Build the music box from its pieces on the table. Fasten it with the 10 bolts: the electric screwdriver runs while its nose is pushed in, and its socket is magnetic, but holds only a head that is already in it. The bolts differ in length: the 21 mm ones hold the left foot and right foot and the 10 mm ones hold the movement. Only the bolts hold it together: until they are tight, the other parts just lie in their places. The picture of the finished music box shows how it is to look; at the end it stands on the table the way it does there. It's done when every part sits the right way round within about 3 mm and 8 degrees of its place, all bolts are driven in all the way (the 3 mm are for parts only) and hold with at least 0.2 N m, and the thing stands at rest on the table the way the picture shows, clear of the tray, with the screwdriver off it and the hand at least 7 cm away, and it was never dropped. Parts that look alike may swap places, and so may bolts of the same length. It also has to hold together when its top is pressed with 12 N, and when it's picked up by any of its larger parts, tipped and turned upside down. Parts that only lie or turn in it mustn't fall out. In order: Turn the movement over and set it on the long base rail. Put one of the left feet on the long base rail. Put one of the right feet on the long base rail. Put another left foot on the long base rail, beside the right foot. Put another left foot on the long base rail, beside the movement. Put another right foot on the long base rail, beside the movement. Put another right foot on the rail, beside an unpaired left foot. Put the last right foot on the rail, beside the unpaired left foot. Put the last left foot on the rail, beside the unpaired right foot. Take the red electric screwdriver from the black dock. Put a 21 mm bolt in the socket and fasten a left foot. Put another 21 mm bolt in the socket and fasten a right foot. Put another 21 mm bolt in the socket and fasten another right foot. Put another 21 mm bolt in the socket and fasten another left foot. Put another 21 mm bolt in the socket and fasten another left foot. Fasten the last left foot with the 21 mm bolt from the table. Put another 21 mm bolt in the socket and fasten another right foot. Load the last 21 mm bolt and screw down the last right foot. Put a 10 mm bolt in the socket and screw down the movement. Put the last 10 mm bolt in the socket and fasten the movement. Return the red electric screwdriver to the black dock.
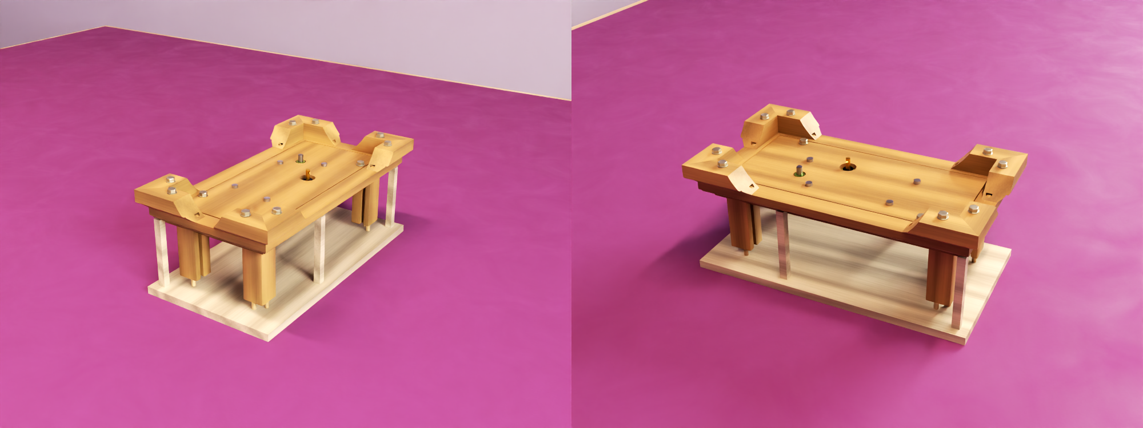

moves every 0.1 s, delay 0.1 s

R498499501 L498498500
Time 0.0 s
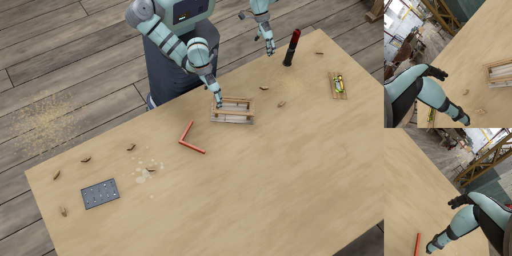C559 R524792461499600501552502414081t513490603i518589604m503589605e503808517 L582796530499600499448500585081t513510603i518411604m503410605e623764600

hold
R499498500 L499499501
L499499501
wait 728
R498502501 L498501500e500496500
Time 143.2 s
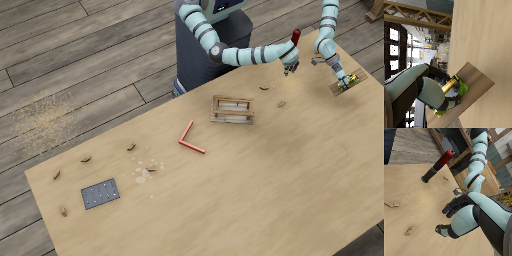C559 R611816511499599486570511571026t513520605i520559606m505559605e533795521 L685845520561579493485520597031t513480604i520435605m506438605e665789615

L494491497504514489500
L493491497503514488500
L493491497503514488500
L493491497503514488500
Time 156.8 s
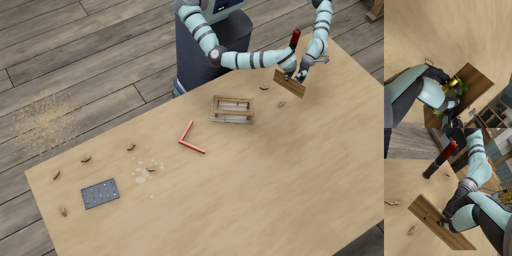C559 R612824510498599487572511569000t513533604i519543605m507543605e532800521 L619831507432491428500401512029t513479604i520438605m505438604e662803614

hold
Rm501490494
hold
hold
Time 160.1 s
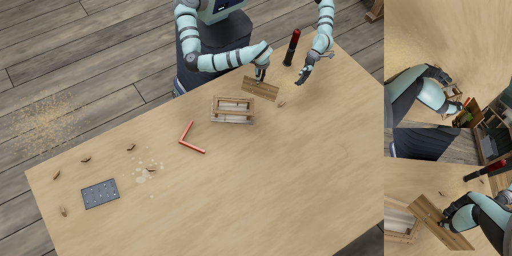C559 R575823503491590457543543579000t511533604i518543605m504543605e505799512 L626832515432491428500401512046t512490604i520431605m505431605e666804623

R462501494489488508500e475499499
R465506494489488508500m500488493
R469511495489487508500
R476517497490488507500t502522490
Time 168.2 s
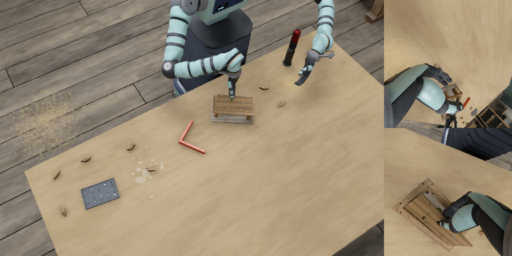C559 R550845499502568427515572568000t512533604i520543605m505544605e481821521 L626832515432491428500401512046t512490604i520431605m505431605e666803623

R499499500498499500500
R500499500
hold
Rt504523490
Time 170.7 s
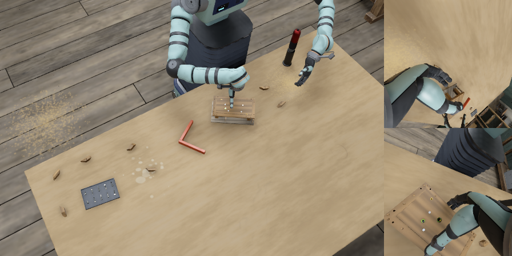C559 R550846495497592460508540591081t513488602i520584605m505584605e486812516 L626832515432491428500401512046t512490604i520431605m505431605e666803623

Rt500504501
Rt500501500
Rt500500499
hold
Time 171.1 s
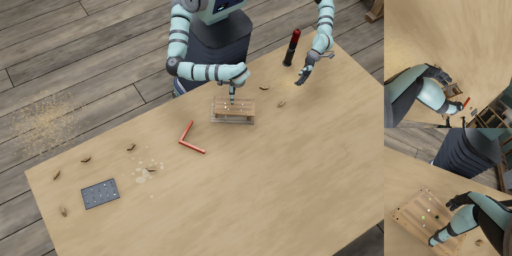C559 R550843496497592461508540591070t513498606i520580605m505581605e486809515 L626833515432491428500401512046t512490604i520431605m505431605e666804623

hold
hold
hold
hold
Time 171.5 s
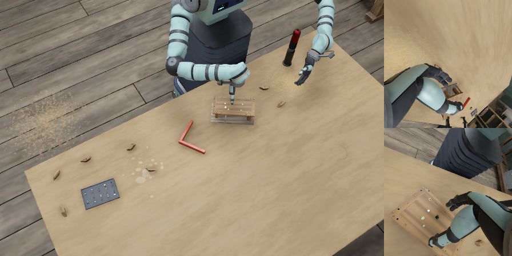C559 R550843496497592460508540591071t513498604i520581605m505581605e486809515 L626832515432491428500401512046t512490604i520431605m505431605e666804623

hold
hold
R499498501
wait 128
Lt500503501i499496501m499506498
Lt500510501i497489501m499521487
Lt500516500i495485500m499530471
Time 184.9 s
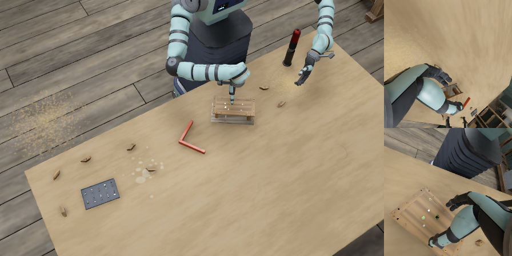C559 R550843496497592460508540591071t513498604i520581605m505581605e486809515 L626832515432491428500401512047t512491605i520430606m505433605e666804623

Lt501516498i495485497m500523465
Lt501511498i496491498m501511472
Lm501501487
Lm501500494
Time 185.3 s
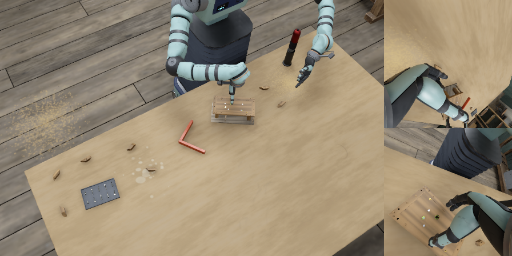C559 R550843496497592460508540591071t513498604i520581605m505581605e486809515 L626832515432491428500401512057t513508604i514413605m505463569e666804623

Lt500501500
hold
Lt500499500i500502501
L502500506502499499500t500494501i500506501
L508501515505498498500
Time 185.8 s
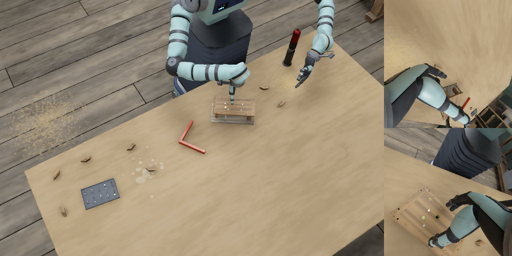C559 R550843496497592460508540591071t513498604i520581605m505581605e486809515 L626832515432491428500401512061t513511603i513411604m506463563e666804623

L514503525509497496500t500490503i500511503m500500499
L518504533512496495500t500479504i500522502m500500497
L521504538515495494500t500476503i501525501
L521504539516495493500t501472500i502528497m500500497
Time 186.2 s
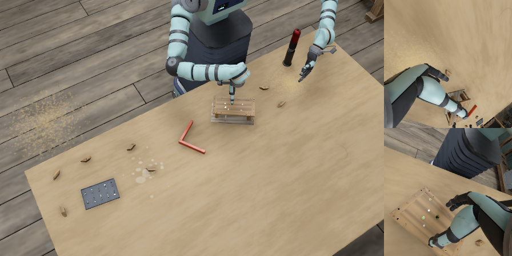C559 R550843496497592460508540591071t513498604i520581605m505581605e486809515 L632835525435504424494400500042t513499606i513425607m506463561e669797631

L520504537516495493500t501482497i502517495m500500497
L518502535517495493500t499510497i498487499m500500503
L517501534517495493500t499519498i498477501
L518501533517495493500t499514499i498483501
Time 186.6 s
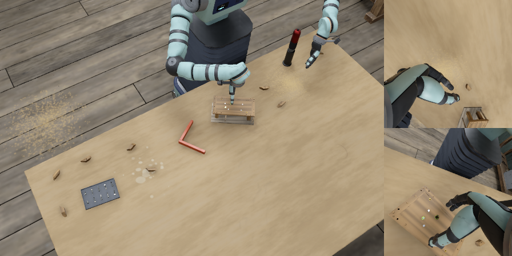C559 R550843496497592460508540591071t513498604i520581605m505581605e486809515 L642838541444529423485404475008t514476606i515448604m506463559e672786641

L518501532517494494500t500496499i500504499
L517502532517494494500t500499499i500502499
L516502531517495493500
L515502529517495493500t500501500i500499500
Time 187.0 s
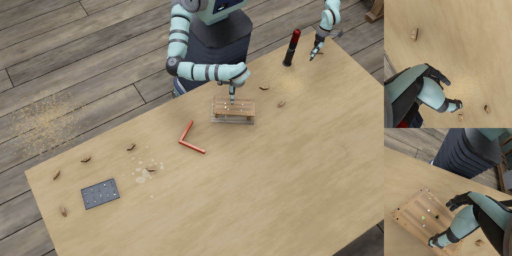C559 R550843496497592460508540591071t513498604i520581605m505581605e486809515 L650840555454552428480415451024t513486605i513436605m506463562e672778646

L515502528517495493500
L515503528517495493500i500500501
L515504527517494493500t500499500i500501500e499491495
L514504526517494493500t501490499i501510499m500501499
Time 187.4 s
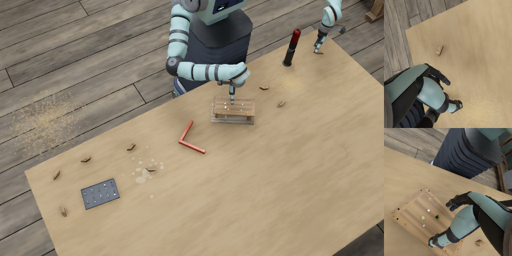C559 R550843496497592460508540591071t513498604i520581605m505581605e486809515 L658842568466573441477432430026t513487605i513434605m506463562e671774648

L513504525517495493500t501482496i502518496m500500497
L513505522517495493500t502472492i503527492m500500497
L512507520517494493500t499504501i499495501m500500501
L511507520517494493500
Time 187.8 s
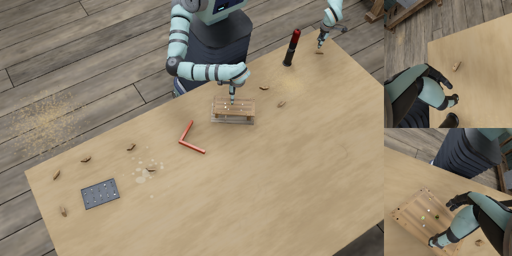C559 R550843496497592460508540591071t513498604i520581605m505581605e486809515 L665846580479588458478454414000t514470601i515452602m506463560e671771646

L509509519517495493500
L509511516517495492500
L508514513517494492500
L506517510516494493500
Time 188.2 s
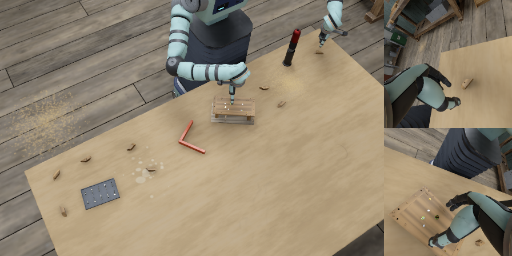C559 R550843496497592460508540591071t513498604i520581605m505581605e486809515 L670851588492598481482479404018t512482604i513439605m506463562e671772640

L503518506513496495500
L500517503508498497500
L499511502503499498500
hold
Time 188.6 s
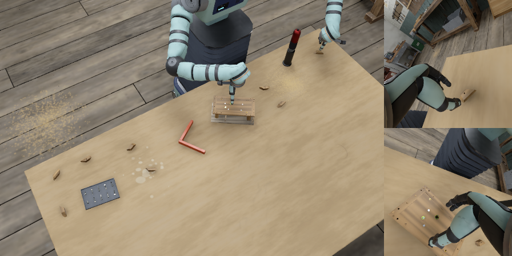C559 R550843496497592460508540591071t513498604i520581605m505581605e486809515 L673859592500600499488499401019t512483604i513439605m506463562e670777630

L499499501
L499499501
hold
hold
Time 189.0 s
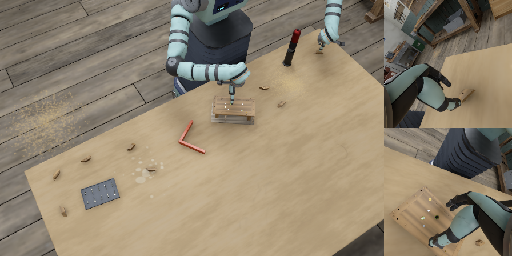C559 R550843496497592460508540591071t513498604i520581605m505581605e486809515 L673860592501600500488500401019t512483604i513439605m506463562e670777630

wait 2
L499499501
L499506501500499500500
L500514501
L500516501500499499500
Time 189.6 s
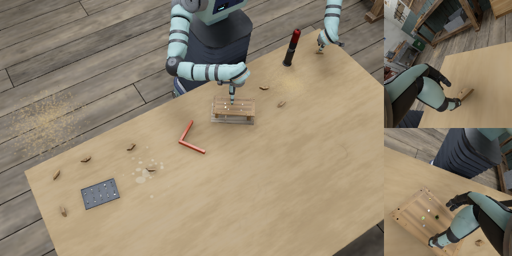C559 R550843496497592460508540591071t513498604i520581605m505581605e486809515 L673863592500600500489500401019t512483604i513439605m506463562e670778629

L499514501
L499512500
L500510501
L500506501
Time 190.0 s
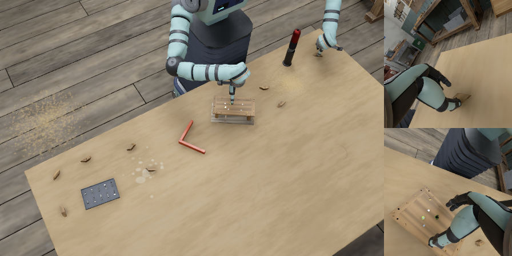C559 R550843496497592460508540591071t513498604i520581605m505581605e486809515 L673869592501600500489500401021t512485605i513439605m506463562e670783628

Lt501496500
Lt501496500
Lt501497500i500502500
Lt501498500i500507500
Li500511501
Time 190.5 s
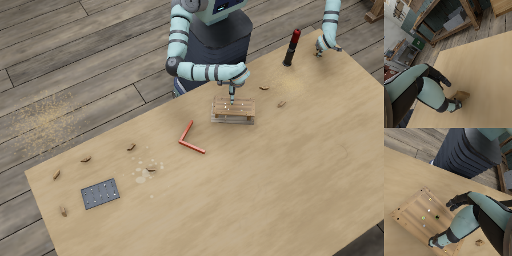C559 R550843496497592460508540591071t513498604i520581605m505581605e486809515 L673870591501600500489500401022t512486605i513439605m506463562e669784627

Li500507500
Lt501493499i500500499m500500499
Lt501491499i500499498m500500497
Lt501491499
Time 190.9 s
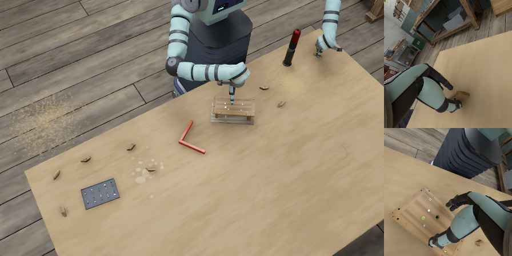C559 R550843496497592460508540591071t513498604i520581605m505581605e486809515 L673870591501600500489500401018t512486605i513448605m506463562e669784627

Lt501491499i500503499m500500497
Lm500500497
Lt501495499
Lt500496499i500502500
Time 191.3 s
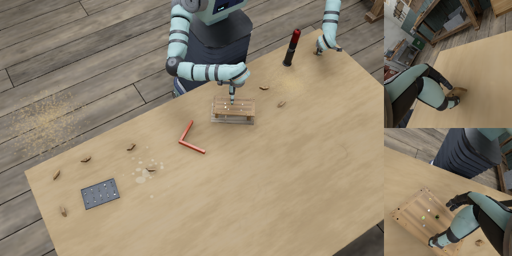C559 R550843496497592460508540591071t513498604i520581605m505581605e486809515 L673871592501600500489500401009t513478604i513449604m506463558e669784627

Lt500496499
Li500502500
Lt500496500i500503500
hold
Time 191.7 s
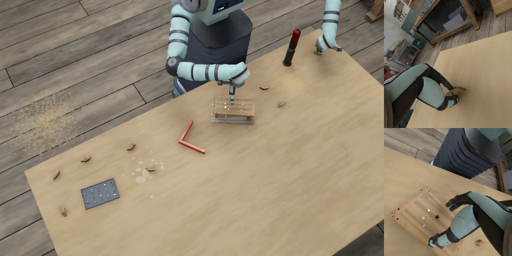C559 R550843496497592460508540591071t513498604i520581605m505581605e486809515 L673871592501600500489500401007t513476603i513449604m506463557e669784627

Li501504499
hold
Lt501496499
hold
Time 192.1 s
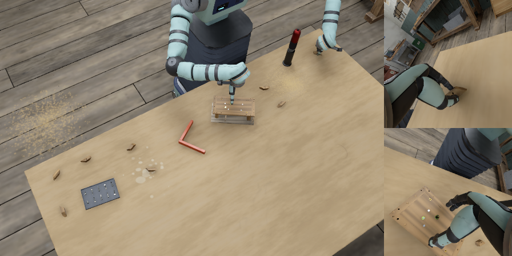C559 R550843496497592460508540591071t513498604i520581605m505581605e486809515 L673870592501600500489500401006t513475604i514450604m506463557e669784627

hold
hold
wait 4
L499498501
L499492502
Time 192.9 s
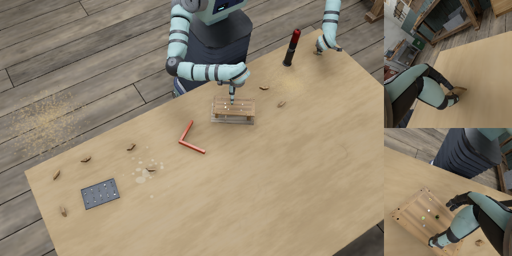C559 R550843496497592460508540591071t513498604i520581605m505581605e486809515 L673870592501600500489500401005t513475604i514450604m506463557e669784627

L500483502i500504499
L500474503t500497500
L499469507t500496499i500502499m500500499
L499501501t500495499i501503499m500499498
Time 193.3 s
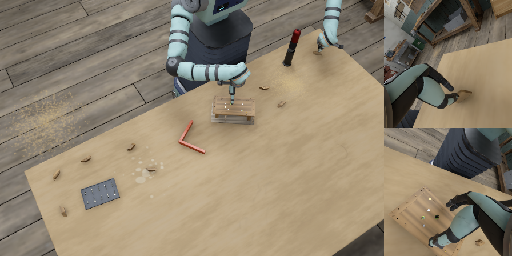C559 R550843496497592460508540591071t513498604i520581605m505581605e486809515 L673864592501600500489500401000t514471603i514454603m506463557e670780629

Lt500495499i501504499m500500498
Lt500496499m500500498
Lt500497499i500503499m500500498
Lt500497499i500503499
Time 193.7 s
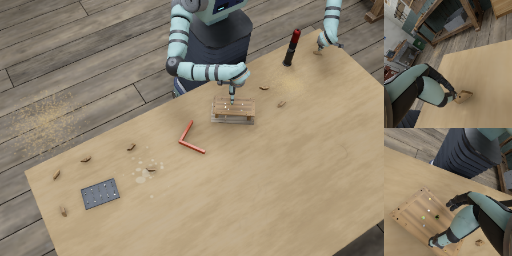C559 R550843496497592461508540591071t513498604i520581605m505581605e486809515 L673865592501600500489500401000t514467602i515457603m506463555e670780629

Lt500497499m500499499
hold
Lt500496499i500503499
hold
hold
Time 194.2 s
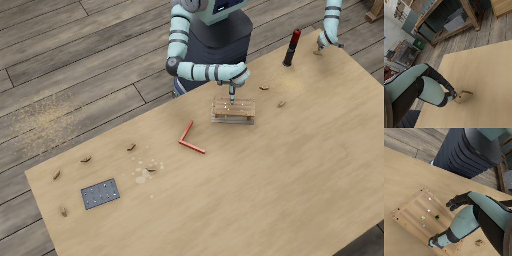C559 R550843496497592460508540591071t513498604i520581605m505581605e486809515 L673865592501600500489500401000t513466602i514457603m506462553e670780629

Li500504499
Li501504499
hold
Lt501496499i501505499
hold
Lt500495499i500505498
Lt499503502i498494502m499501507
Li499493502
Lm500501505
